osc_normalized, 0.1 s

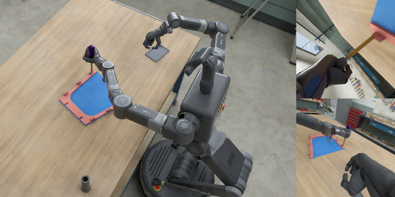R 449 -277 193, -12 33 -94, 94 35 0, 0, tips 17 36 106, 19 58 108, 7 44 74, -10 40 66, -21 39 60. L 793 -58 153, 97 23 -9, -22 97 14, 0, tips 36 -63 103, 20 -35 71, 5 -34 71, -9 -30 67, -21 -29 65. Base. Camera 1 1078 1631, 17 -57 -80, -89 -43 12

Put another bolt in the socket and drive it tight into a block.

[0.003, 0.001, -0.001, 0.000, 0.000, 0.000, 0.99, 0.000, 0.000, 0.000, 0.000, 0.000, 0.000, 0.000, 0.000, 0.000, 0.000, 0.000, 0.000, 0.000, 0.000, 0.000, 0.007, -0.002, 0.029, -0.002, 0.008, -0.002, 1.00, 0.000, 0.000, 0.000, 0.000, 0.000, 0.000, 0.000, 0.000, 0.000, 0.000, 0.000, 0.000, 0.000, 0.000, 0.000, 0.000, 0.000, 0.000]
